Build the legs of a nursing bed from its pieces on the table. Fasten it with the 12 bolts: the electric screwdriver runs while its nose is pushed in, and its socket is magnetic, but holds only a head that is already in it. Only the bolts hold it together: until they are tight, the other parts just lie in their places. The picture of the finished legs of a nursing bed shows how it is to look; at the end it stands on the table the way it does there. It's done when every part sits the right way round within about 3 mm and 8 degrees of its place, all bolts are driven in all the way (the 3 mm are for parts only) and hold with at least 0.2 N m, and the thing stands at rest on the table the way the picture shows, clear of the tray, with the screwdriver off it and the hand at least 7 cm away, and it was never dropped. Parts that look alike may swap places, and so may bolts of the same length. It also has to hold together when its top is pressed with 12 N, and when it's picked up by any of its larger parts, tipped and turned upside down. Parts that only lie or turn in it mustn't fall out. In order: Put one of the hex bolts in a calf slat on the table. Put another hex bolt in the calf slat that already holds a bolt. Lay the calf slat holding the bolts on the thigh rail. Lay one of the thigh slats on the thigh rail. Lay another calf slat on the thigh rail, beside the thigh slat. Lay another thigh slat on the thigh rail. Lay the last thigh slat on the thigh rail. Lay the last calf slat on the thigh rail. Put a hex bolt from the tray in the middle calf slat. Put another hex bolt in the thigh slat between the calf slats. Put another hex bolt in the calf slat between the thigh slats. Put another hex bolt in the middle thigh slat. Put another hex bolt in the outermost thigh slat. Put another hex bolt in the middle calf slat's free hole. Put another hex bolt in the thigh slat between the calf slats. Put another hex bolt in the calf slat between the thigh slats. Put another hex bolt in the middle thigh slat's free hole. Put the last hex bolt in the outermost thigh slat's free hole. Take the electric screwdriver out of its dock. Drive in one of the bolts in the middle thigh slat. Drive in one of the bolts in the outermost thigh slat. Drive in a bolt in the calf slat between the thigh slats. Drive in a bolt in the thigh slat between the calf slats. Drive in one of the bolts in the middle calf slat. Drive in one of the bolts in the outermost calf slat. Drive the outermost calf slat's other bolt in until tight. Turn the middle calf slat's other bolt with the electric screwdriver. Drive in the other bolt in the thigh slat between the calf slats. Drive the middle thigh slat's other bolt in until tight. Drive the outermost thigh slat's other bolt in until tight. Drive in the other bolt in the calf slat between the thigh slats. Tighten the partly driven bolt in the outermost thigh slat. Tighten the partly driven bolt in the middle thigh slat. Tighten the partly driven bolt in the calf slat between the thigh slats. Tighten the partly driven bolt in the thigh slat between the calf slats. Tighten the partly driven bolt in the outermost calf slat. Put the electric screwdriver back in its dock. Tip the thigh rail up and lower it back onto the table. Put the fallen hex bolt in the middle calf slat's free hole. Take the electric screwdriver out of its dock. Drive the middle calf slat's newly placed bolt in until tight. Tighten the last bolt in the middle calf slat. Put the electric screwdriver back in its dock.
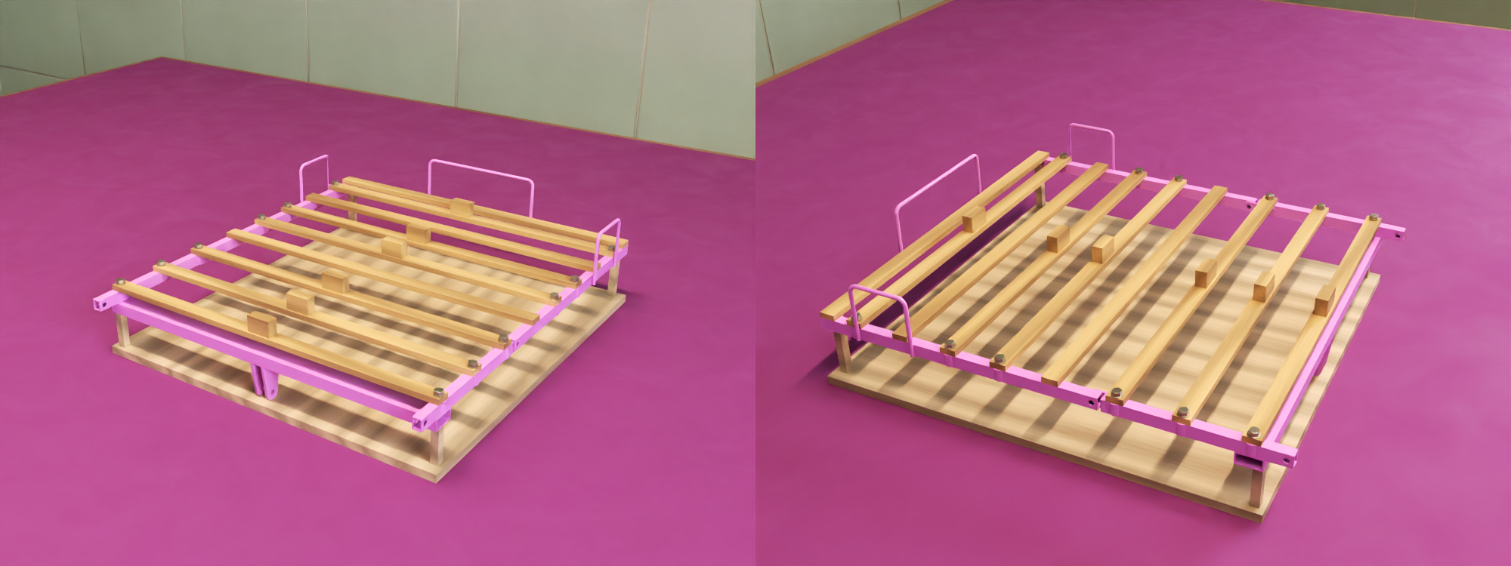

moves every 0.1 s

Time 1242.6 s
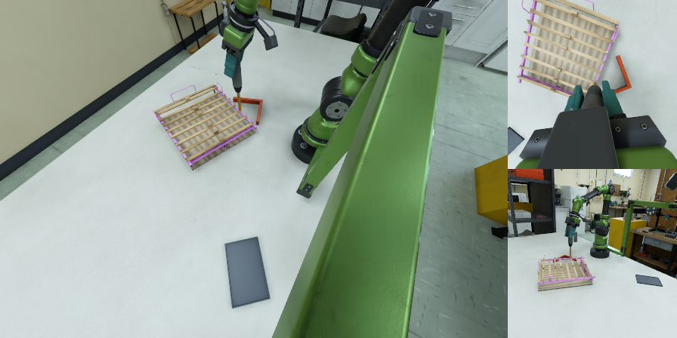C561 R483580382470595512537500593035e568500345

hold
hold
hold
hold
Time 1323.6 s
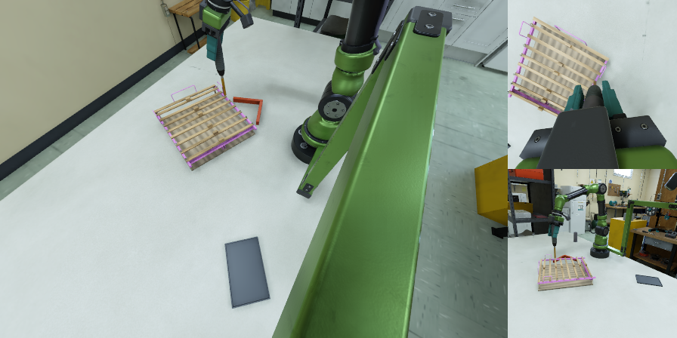C561 R467578403470595509526499597035e545501355

hold
R500500500
hold
hold
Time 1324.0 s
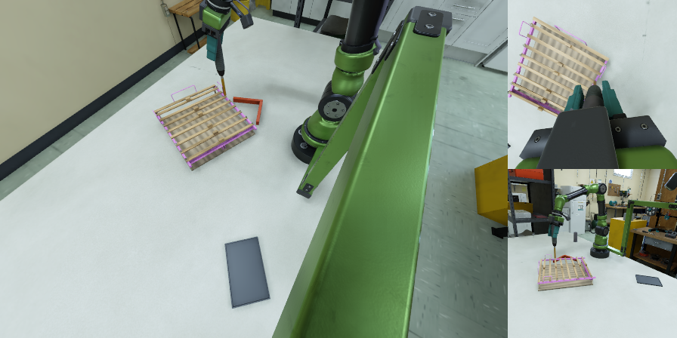C561 R467579403470595509526499597035e545501355

hold
hold
hold
hold
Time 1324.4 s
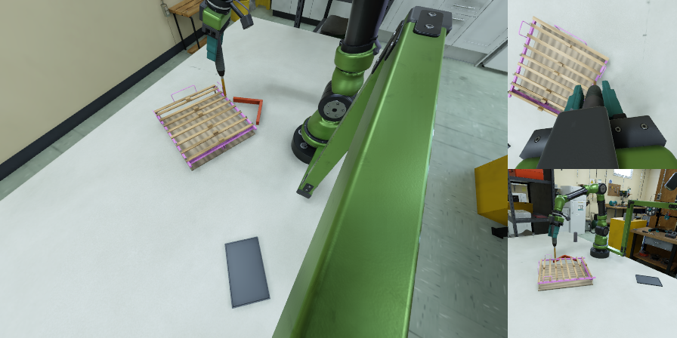C561 R467579403470595509526499597035e545501355

hold
hold
hold
hold
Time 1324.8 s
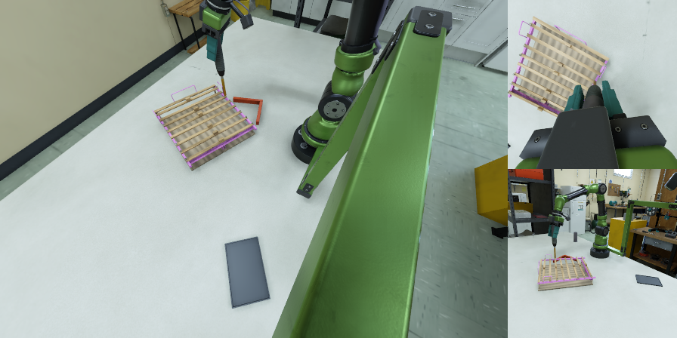C561 R467579403470595509526499597035e545501355

hold
hold
hold
hold
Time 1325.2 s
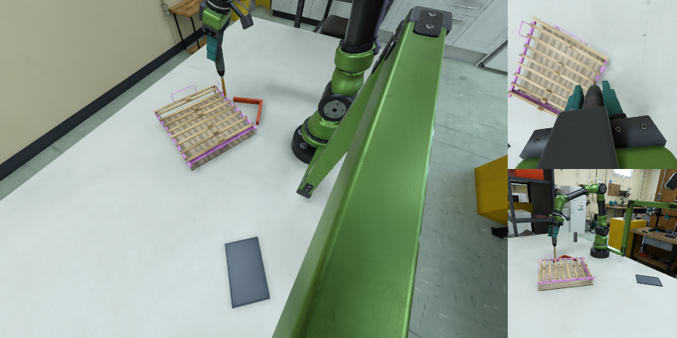C561 R467579403470595509526499597035e545501355

hold
hold
hold
hold
hold
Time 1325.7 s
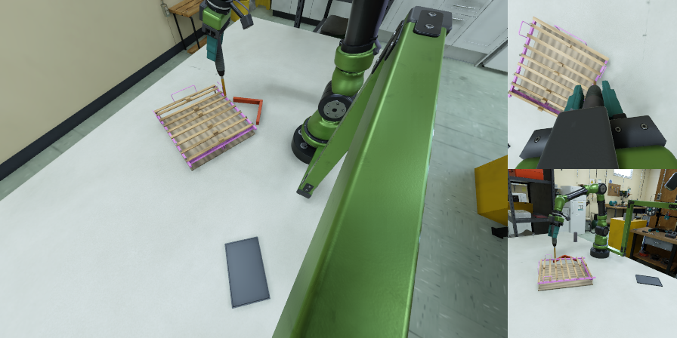C561 R467579403470595509526499597035e545501355

hold
hold
hold
hold
hold
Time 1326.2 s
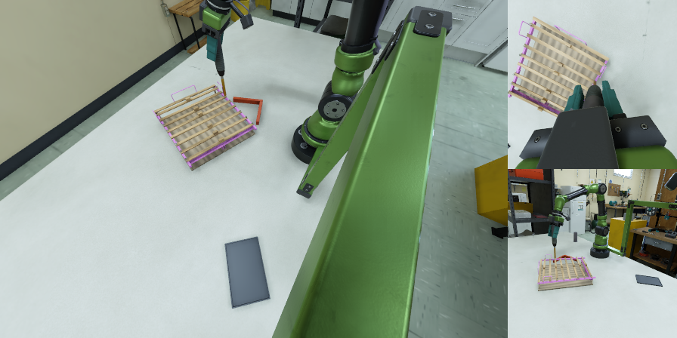C561 R467579403470595509526499597035e545501355

hold
hold
hold
hold
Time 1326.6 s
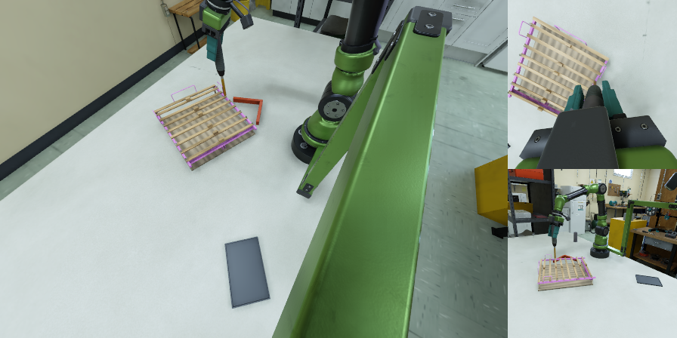C561 R467579403470595509526499597035e545501355

hold
hold
hold
R500499499
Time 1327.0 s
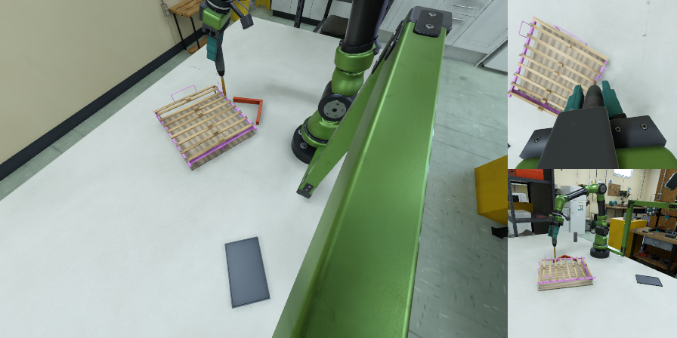C561 R467579403470595509526499597035e545501355

R500500499
R500502499
hold
R500503500
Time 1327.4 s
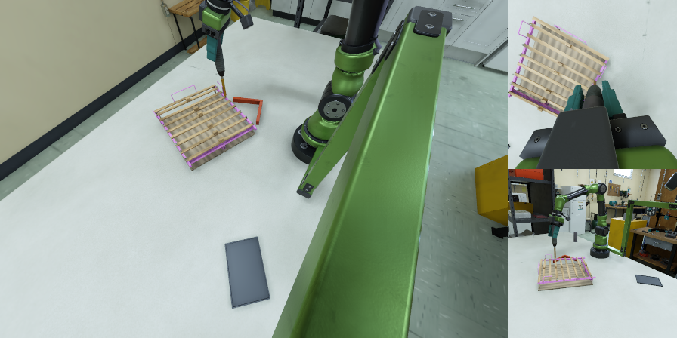C561 R467579402470595509526499597035e545501355

R501504500
R501505500
R500505500
R500505500
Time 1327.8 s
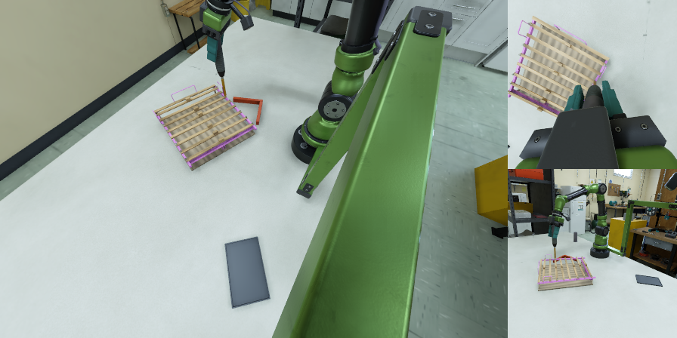C561 R467579402470595509526499597035e545501355

hold
hold
hold
hold
